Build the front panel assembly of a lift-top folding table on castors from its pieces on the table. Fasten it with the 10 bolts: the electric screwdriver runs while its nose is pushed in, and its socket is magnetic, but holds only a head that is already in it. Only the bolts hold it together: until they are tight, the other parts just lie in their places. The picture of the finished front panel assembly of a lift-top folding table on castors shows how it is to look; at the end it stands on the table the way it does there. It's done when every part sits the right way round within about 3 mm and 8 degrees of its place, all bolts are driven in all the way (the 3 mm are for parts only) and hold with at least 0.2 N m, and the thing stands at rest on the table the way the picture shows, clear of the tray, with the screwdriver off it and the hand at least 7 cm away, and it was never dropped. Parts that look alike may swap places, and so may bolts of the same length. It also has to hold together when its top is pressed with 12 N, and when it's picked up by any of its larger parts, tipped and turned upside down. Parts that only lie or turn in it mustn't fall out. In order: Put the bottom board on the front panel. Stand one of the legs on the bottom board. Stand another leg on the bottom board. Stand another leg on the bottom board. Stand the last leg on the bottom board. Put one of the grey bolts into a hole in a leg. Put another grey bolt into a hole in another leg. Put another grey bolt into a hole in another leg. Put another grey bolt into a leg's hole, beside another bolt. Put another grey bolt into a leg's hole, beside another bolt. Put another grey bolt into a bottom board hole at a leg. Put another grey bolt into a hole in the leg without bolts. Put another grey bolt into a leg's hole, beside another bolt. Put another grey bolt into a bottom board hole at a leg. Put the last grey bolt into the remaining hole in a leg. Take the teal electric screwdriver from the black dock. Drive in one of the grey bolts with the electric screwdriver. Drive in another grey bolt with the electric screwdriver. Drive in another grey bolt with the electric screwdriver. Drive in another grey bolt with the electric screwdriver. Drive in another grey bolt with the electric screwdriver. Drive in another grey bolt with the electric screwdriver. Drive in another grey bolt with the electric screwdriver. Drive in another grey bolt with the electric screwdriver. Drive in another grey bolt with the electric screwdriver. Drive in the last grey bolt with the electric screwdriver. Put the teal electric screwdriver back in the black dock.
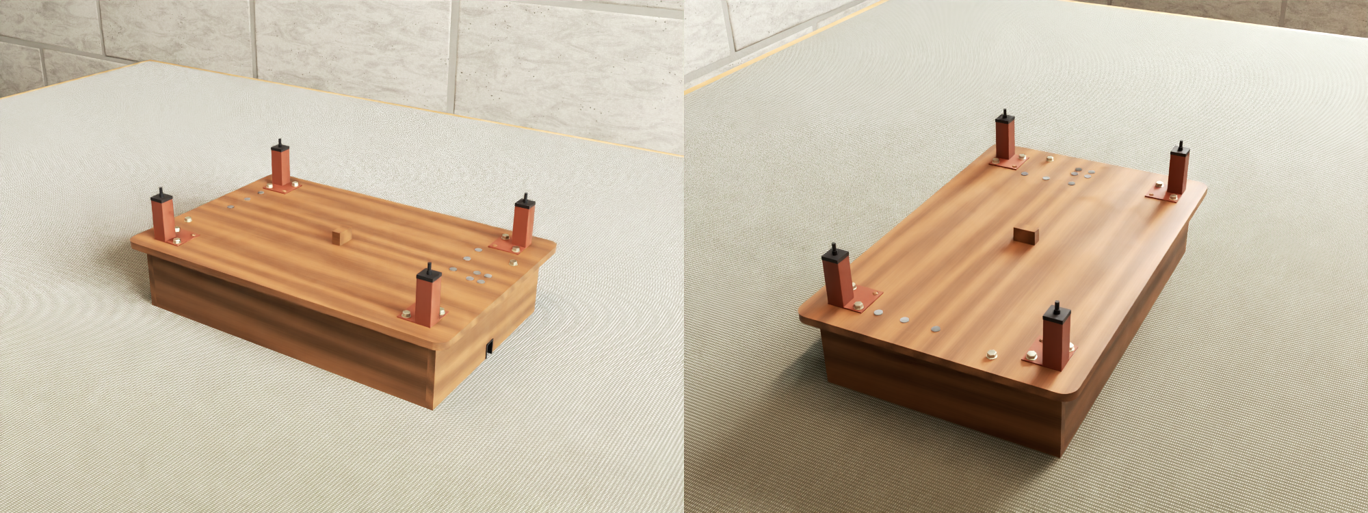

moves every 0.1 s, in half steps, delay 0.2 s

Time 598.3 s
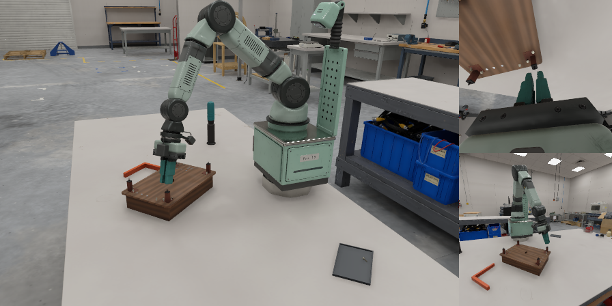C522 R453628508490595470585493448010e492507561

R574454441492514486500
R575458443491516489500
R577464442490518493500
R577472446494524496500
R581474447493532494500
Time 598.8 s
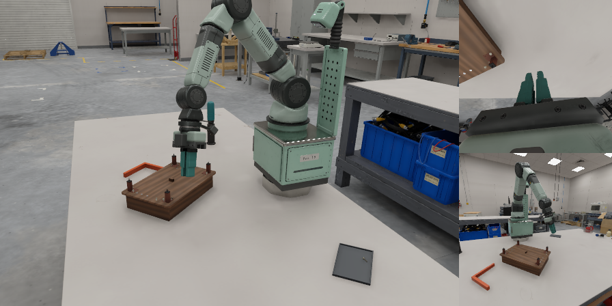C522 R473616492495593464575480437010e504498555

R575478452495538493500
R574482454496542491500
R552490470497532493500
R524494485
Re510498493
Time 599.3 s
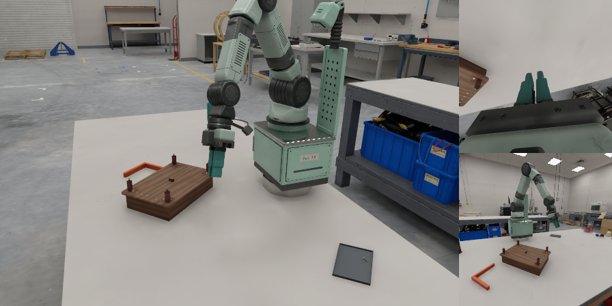C522 R492611479489592463549473417010e523492544

R512498493498510496518
R537494479497530493500
R553494472493544490500
R558496472493546488500
R560498472491546489500
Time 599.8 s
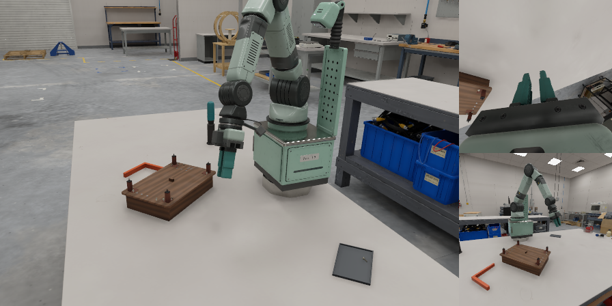C522 R500610475486592463530468410028e532490539

R560498472490546491500
R563500474487544490500
R569502474484544489500
R572506475483542490500
R577508477478540490500
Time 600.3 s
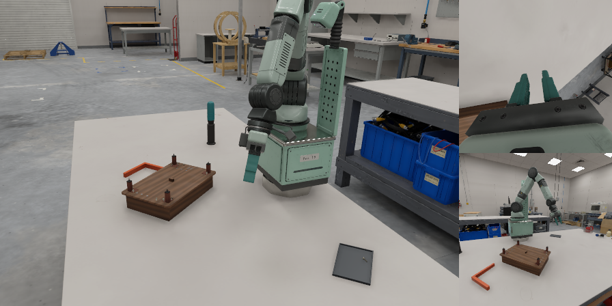C522 R517609468479589460486457411028e552491533

R576512479475538487500
R582518479469534485500
R582520479466528482500
R581522482463524481500
R576522484464520477500
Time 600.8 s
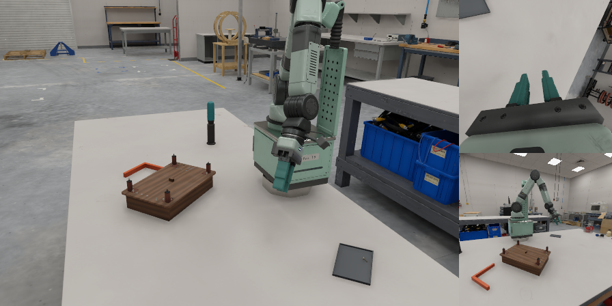C522 R538614462474581447452441435028e553493529

R577526486461516471500
R570528486464512468500
R567530488469508464500
R564532491473506459500
R560534493477504458500e469568444
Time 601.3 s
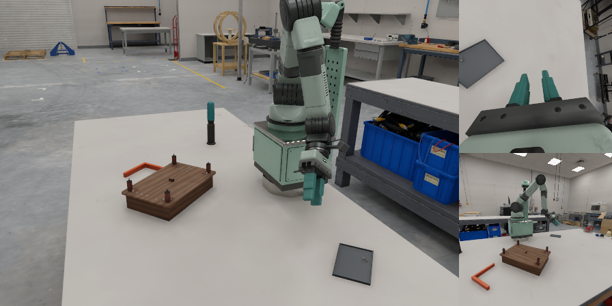C522 R558621458485565426428441463028e547505515

R558538494482502453500
R554540494486500454500
R555546495490500452500
R557552496495498454500e460592459
R559558496497494458500
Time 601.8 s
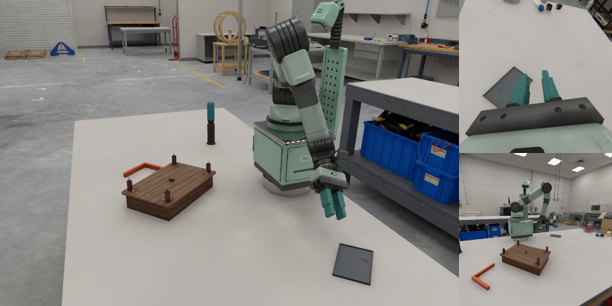C522 R574631456508554416408472473028e536525501

R560562497500492465500
R555562500499490474500e492588473
R546558501500490485500
R538548501499494494500
R529538500499496498500
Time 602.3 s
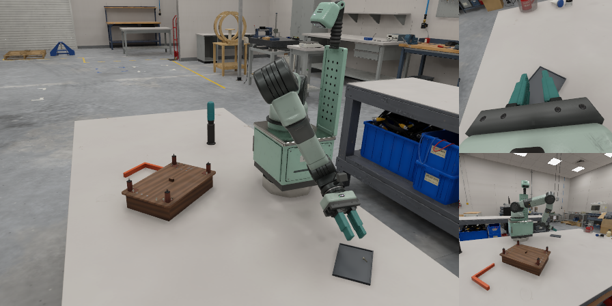C522 R590647456528548417406499467028e532550493

R522532499499496498500
R515530500
R509526500
R504522500
R503516501
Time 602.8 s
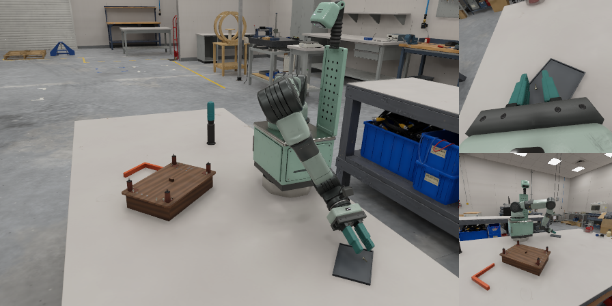C522 R595656456531547417406500465028e535560490

R500506500
Re508498499
hold
hold
hold
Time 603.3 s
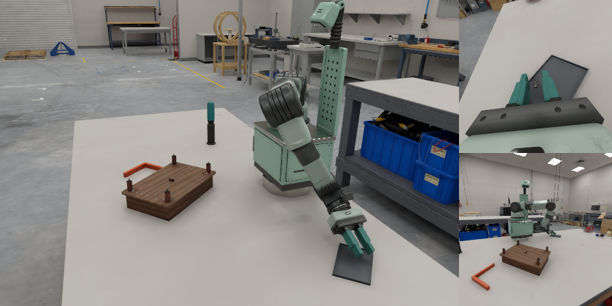C522 R595658456531547417406500465028e535562490

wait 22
R500500500500498500483
R502504504500494500500
R505506507500490500500
R504508505
R501510502
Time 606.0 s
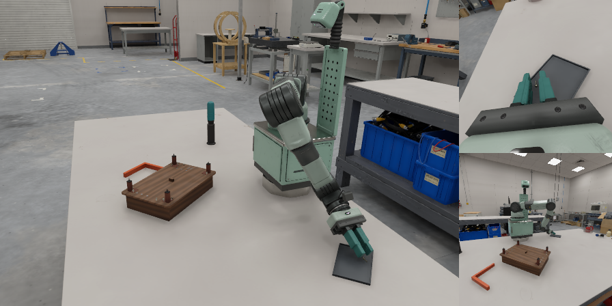C522 R596659456535547419408500461011e535562490

R500512500
R500508500
R500506500
hold
R500504500
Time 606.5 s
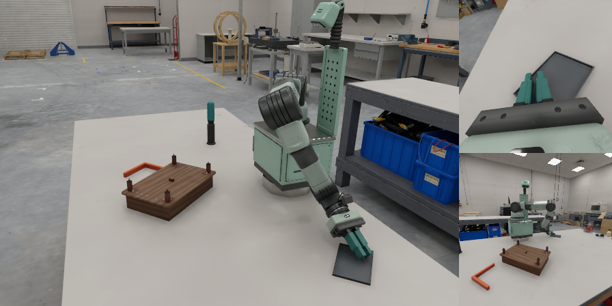C522 R596661457535547419408500460011e535564490

R500506500
R500500500500500500489
hold
hold
hold
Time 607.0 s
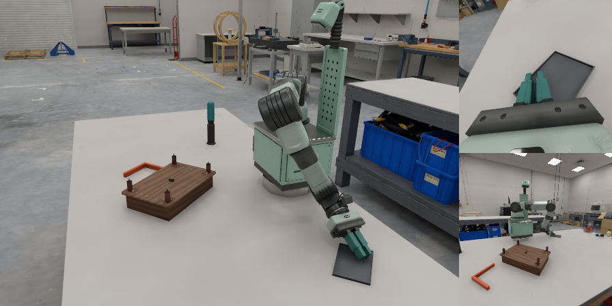C522 R596661457535546419408500460007e535564490

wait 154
R497494499
R493478499
R484460498500502500500
R470450496503504501500e480442513
R454442494503508501500
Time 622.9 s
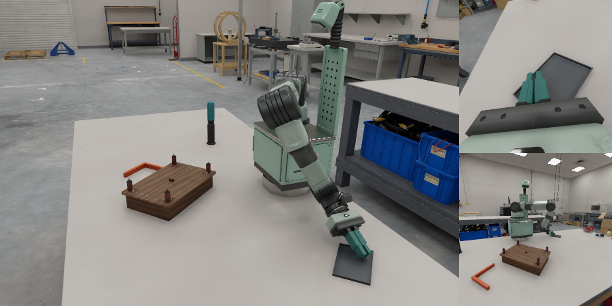C522 R595658456535547419408500460006e533560491

R440434494504516500500
R430430496509522500500e473408534
R423430499512530503500
R419436501514538502500
R418444503518544501500
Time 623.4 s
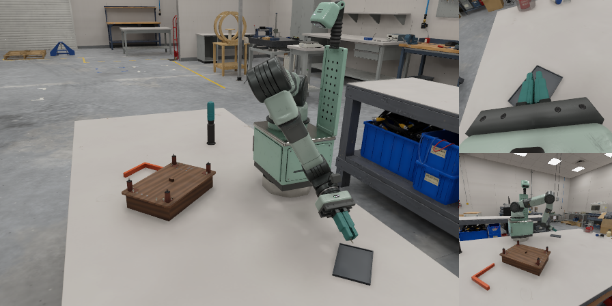C522 R580641455523551417404501474006e526537499

R423454508518546501500e511416545
R422460512519546498500
R422464517520548496500
R422470521520548496500
R422474526519546494500
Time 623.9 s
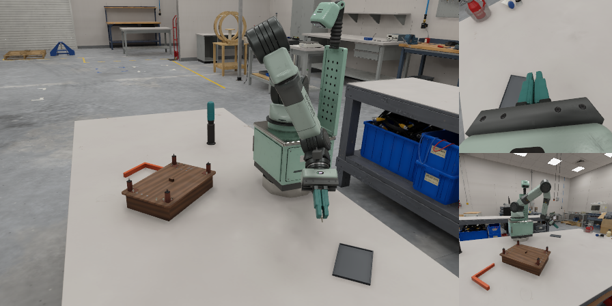C522 R558627458491565424401503514006e526515511

R423478529518546492500
R425482533517548490500
R426486539519548487500
R426488546516546486500
R429490551516546486500
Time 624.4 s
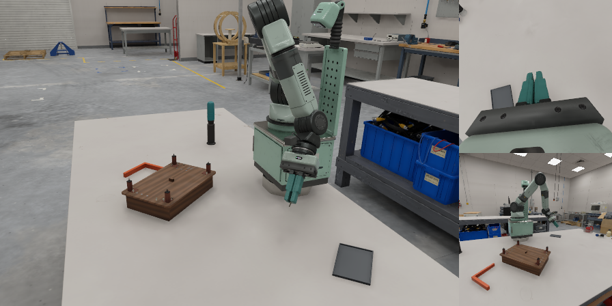C522 R537621466467578446417504556006e527502524

R435494555515544485500
R438498558512544484500
R440500562512544482500
R441502565511544480500
R443504569511546480500
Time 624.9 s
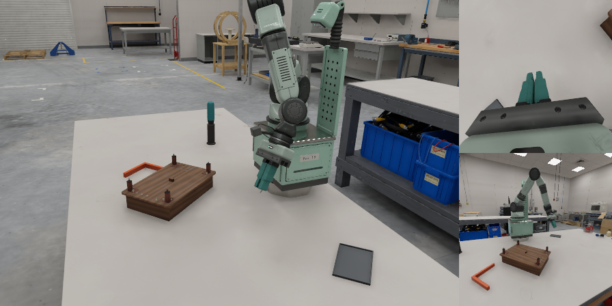C522 R519619481463589473449505586006e525496535

R446506572508544479500
R450508575506544478500
R450508579505544476500
R453510577505542476500
R454510579502544475500
